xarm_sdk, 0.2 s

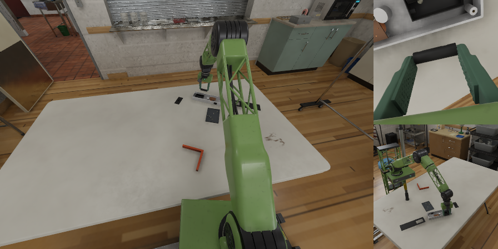R 1054 84 58, 8 -3 -100, 36 93 1, 58. Base. Head 2 48. Camera 19 197 747, 67 2 -74, 3 -100 0
arm.set_servo_cartesian([1053.6, 83.6, 58.0, 179.7, 4.9, 159.1])
arm.set_gripper_position(470)
base.move(0.0, 0.0, 0.0)
head.move(1.9, 47.9)

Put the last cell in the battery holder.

arm.set_servo_cartesian([1052.1, 99.6, 56.0, 179.7, 4.9, 160.1])
arm.set_gripper_position(422)
base.move(0.0, 0.1, 0.0)
